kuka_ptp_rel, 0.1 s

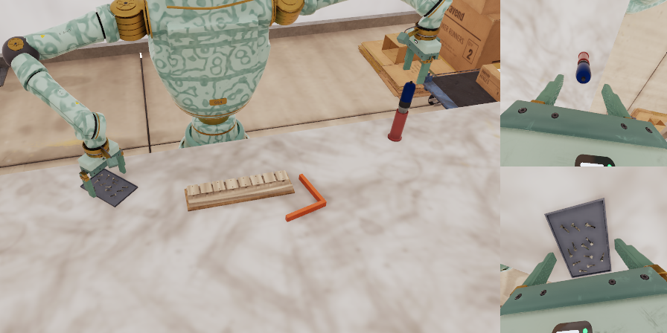R joints 88 77 -106 117 -129 79 -22, 384 -379 789, 0 0 -100, 69 -72 0, 110. L joints 61 101 -44 99 138 -118 -49, 353 578 1015, 0 0 -100, -100 -1 0, 72. Torso joints 269. Base. Camera 1365 -165 1711, -71 16 -69, 22 98 0

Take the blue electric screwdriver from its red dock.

R: PTP_REL {A1 1.03, A2 0.60, A3 0.69, A4 0.90, A5 0.22, A6 1.87, A7 -0.81}
R: GRIP(110.0)
